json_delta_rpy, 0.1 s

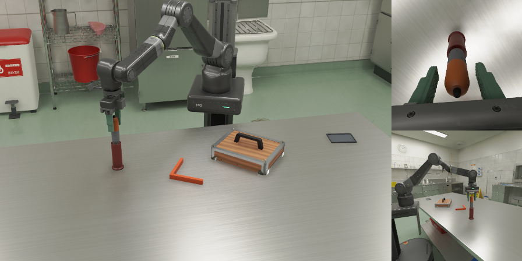R 664 -328 189, 0 1 -100, -99 16 0, 51. Base. Camera 2184 189 1005, -88 -12 -47, -14 99 1

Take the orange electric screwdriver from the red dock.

{"arm": {"position": {"x": -0.1, "y": -0.1, "z": -5.6}}}
